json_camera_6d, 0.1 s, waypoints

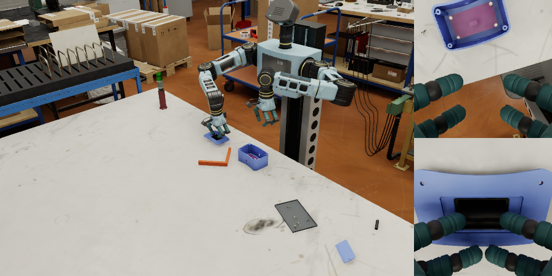R 63 -8 1809, 13 83 54, -58 -38 72, 29, tips 19 -23 109, 19 23 109, -19 10 107, -19 -8 106. L 255 -58 1567, 6 86 51, -31 -47 83, 36, tips 19 26 110, 19 -26 110, -19 -25 110, -19 26 110. Base. Camera 929, -6 -86 -51
{"right": {"position": [0.063, -0.008, 1.809], "rotation": [-0.803, 0.409, -0.434, -0.583, -0.381, 0.718], "gripper": 0.029, "thumb": [0.019, -0.023, 0.109], "index": [0.019, 0.023, 0.109], "middle": [-0.019, 0.010, 0.107], "ring": [-0.019, -0.008, 0.106]}, "left": {"position": [0.255, -0.058, 1.567], "rotation": [-0.950, 0.206, -0.235, -0.306, -0.467, 0.830], "gripper": 0.036, "thumb": [0.019, 0.026, 0.110], "index": [0.019, -0.026, 0.110], "middle": [-0.019, -0.025, 0.110], "ring": [-0.019, 0.026, 0.110]}, "base": [0.000, 0.000, 0.000]}

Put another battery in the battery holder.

{"right": {"position": [0.063, -0.007, 1.809], "rotation": [-0.803, 0.409, -0.434, -0.583, -0.381, 0.718], "gripper": 0.015, "thumb": [0.019, -0.021, 0.107], "index": [0.019, 0.018, 0.107], "middle": [-0.019, 0.010, 0.106], "ring": [-0.019, -0.009, 0.106]}, "left": {"position": [0.255, -0.058, 1.567], "rotation": [-0.950, 0.205, -0.235, -0.306, -0.467, 0.830], "gripper": 0.036, "thumb": [0.019, 0.027, 0.111], "index": [0.019, -0.026, 0.111], "middle": [-0.019, -0.025, 0.109], "ring": [-0.019, 0.026, 0.110]}, "base": [0.000, 0.000, 0.000]}
